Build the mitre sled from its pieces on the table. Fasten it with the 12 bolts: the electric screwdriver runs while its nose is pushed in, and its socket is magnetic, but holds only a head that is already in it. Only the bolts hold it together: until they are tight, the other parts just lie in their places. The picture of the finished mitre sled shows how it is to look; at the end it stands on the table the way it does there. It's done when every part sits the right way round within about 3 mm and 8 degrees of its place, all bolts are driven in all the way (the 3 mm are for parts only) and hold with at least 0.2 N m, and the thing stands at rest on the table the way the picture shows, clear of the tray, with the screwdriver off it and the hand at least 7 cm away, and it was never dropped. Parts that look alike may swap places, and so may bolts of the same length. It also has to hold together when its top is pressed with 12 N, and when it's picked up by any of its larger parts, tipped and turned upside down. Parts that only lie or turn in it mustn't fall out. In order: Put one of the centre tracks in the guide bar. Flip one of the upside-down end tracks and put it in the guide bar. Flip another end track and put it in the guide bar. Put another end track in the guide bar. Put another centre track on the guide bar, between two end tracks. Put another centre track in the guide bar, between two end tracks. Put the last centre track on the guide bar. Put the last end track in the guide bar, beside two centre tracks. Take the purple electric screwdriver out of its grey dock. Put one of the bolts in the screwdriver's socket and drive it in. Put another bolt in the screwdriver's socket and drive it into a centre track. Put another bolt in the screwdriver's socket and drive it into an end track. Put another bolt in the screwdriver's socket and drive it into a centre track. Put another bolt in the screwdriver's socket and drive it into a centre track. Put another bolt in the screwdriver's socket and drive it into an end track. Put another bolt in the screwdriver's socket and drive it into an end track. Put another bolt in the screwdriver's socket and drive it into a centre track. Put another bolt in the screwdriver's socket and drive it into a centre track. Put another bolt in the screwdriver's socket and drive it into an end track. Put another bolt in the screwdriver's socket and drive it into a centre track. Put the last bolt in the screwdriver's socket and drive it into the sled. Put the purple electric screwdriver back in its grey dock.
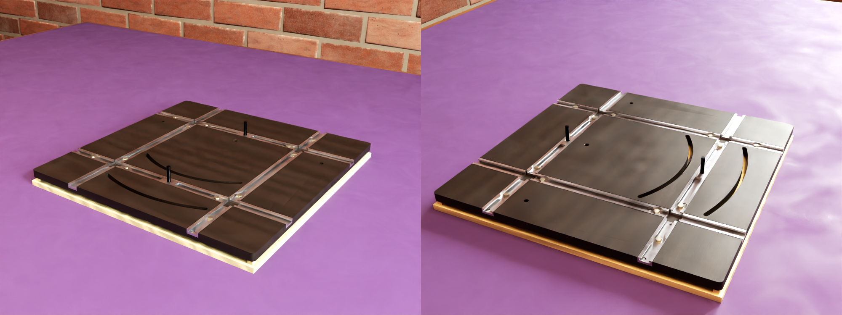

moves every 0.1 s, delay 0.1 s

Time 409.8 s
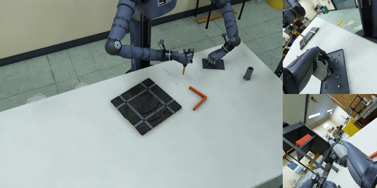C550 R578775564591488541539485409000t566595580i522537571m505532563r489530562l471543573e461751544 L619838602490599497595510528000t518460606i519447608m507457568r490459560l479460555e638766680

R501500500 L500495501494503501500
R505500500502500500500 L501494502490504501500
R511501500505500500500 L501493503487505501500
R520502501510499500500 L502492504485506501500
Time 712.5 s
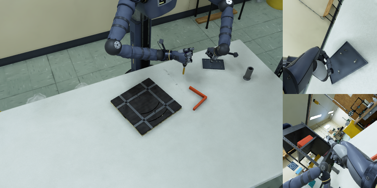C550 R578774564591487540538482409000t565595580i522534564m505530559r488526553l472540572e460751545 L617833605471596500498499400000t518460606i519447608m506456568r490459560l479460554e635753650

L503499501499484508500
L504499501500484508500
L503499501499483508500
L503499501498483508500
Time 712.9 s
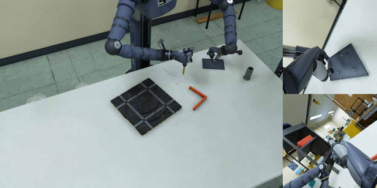C550 R578774564591487540538482409000t565595580i522534564m505530559r488526553l472540572e460751545 L618833605461592490523500403000t518460606i519447608m506456568r490459560l479460554e636755655

L503499501497483508500
L503500502496483508500
L502500502496484507500
R502500501 L502500502496484507500
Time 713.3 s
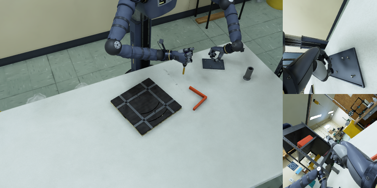C550 R578774565591487540538482409000t565595580i522534564m505530559r488526553l472540572e460751545 L619832605455586475547499412000t518460606i519447608m506456568r490459560l479460554e639757663

R505500501502500500500 L502500501496483507500
R512501500506499500500 L502501502496483507500t500498500
R521503500510499501500e520506497 L502501502495483507500
R530504500514499501500 L502502502494483506500
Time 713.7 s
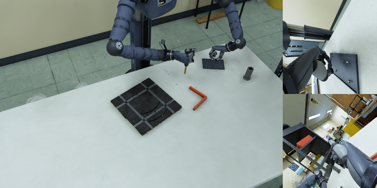C550 R583775565590484540539490408000t565595580i522534564m505530559r488526553l472540572e465753544 L620832605455579458568500427000t518460606i519447608m506456568r490459560l479460554e641760673

R536505501516499500500 L502503502493483505500
R541507504517499500500 L502502501493483505500
R544510507517499500500e542516504 L501501501493484505500
R547510511516499500500 L501501501493484505500
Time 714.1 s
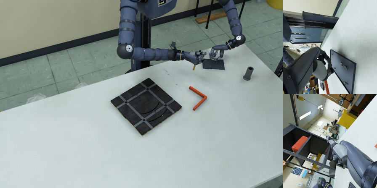C550 R600778566589473537541512410000t565595580i522534564m505530559r488526553l472540572e481760545 L621833605463571441584499446000t517460607i519447608m506456568r490459560l479460554e641763685

R549510514514499501500 L501502502493483504500t500499499
R549510516512499501500e547515515 L500503502493483503500
R548510518510500501500 L500503502492484503500
R546509520508500501500e545512521 L500502502492483502500
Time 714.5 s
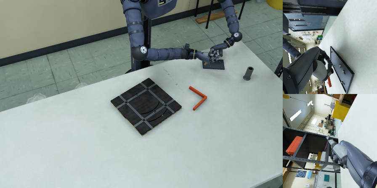C550 R621782573588466532542529414000t565595580i522534564m505530559r488526553l472540572e501767552 L622834605476562426595499469000t517460606i519448608m506456568r490459560l479460554e640765697

R542510522506500501500 L501503502492483502500
R532510521e533509520 L500503501492484502500
R520512519502500501500 L499503500492485502500
R510513514 L500501500494489501500
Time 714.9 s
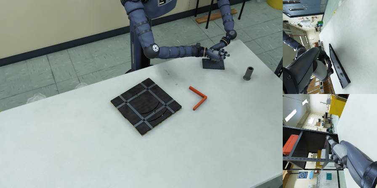C550 R636787581588464531543534416000t565595580i522534564m505530559r488526553l472540572e515772561 L623835605494553415600500493000t517460606i519448608m506456568r490459560l479460554e636767707

R503513511 L500501500497493500500
R500510508
R499507505 L499500500499499500500
hold
